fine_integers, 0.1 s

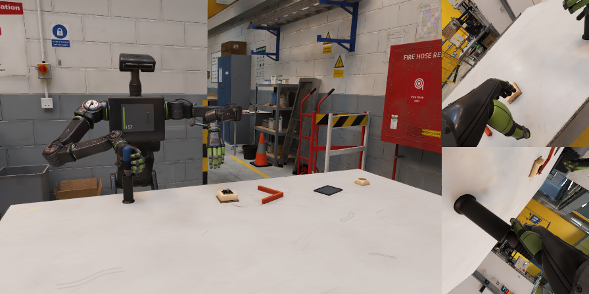R 585 -115 149, 86 -46 -22, 42 89 -19, 0, tips 64 96 80, 23 81 105, 5 84 111, -14 79 106, -31 68 91. L 500 271 122, 0 1 -100, -96 26 0, 85, tips 15 3 125, 21 -97 125, 4 -97 125, -12 -98 122, -28 -97 106. Base. Camera 1825 -183 468, -92 34 -19, 35 94 1
58531,-11472,14889,2652,18013,-4875,0,6371,9611,8004,2327,8078,10510,525,8422,11074,-1351,7879,10595,-3145,6834,9125,49968,27114,12223,-19046,24964,84,8533,1455,312,12463,2106,-9713,12525,401,-9729,12511,-1208,-9783,12171,-2765,-9655,10634,0,0,0

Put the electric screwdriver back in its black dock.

58573,-11589,14757,2580,18002,-4926,0,6671,9311,8104,2358,8111,10510,529,8438,11079,-1354,7865,10593,-3153,6845,9129,49975,27125,12218,-19050,24964,95,8560,1457,329,12459,2103,-9728,12522,405,-9743,12511,-1205,-9798,12169,-2809,-9832,10601,10,10,1
